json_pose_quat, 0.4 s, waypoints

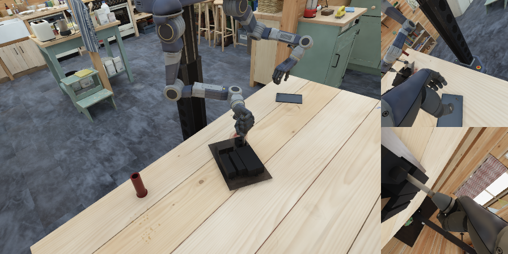R 455 -222 929, 25 -96 -10, 97 25 -6, 0, tips 35 64 103, 20 37 69, 6 36 68, -9 33 62, -23 37 55. L 291 381 862, 0 0 -100, 47 88 0, 49, tips 15 -15 125, 21 -79 126, 4 -79 125, -13 -79 122, -27 -81 109. Base. Camera 912 -796 1562, -63 46 -62, 66 74 -12
{"right": {"position": [0.455, -0.222, 0.929], "rotation": [0.518, 0.437, 0.599, -0.426], "gripper": 0.000, "thumb": [0.035, 0.064, 0.103], "index": [0.020, 0.037, 0.069], "middle": [0.006, 0.036, 0.068], "ring": [-0.009, 0.033, 0.062], "little": [-0.023, 0.037, 0.055]}, "left": {"position": [0.291, 0.381, 0.862], "rotation": [0.001, 0.243, 0.970, -0.002], "gripper": 0.049, "thumb": [0.015, -0.015, 0.125], "index": [0.021, -0.079, 0.126], "middle": [0.004, -0.079, 0.125], "ring": [-0.013, -0.079, 0.122], "little": [-0.027, -0.081, 0.109]}, "base": [0.000, 0.000, 0.000]}

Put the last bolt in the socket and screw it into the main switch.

{"right": {"position": [0.455, -0.223, 0.924], "rotation": [0.518, 0.434, 0.598, -0.430], "thumb": [0.034, 0.066, 0.102], "index": [0.021, 0.044, 0.058], "middle": [0.005, 0.044, 0.060], "ring": [-0.010, 0.041, 0.053], "little": [-0.021, 0.038, 0.054]}, "left": {"position": [0.292, 0.381, 0.862], "ring": [-0.013, -0.078, 0.122]}}
